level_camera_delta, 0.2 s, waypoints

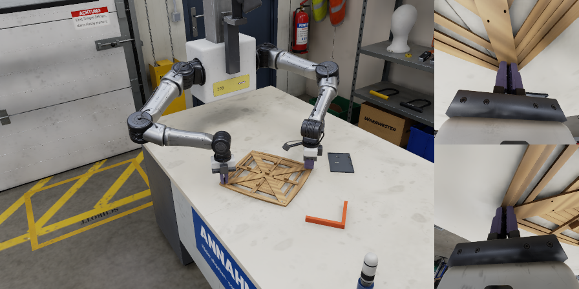R -25 870 1199, 0 100 0, 100 0 9, 6. L 336 869 1267, 0 100 1, 20 -1 98, 5. Base. Camera 896, -3 51 86, 100 6 0

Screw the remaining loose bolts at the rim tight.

R500500500500556500515 L500501500500556500501 B500500500
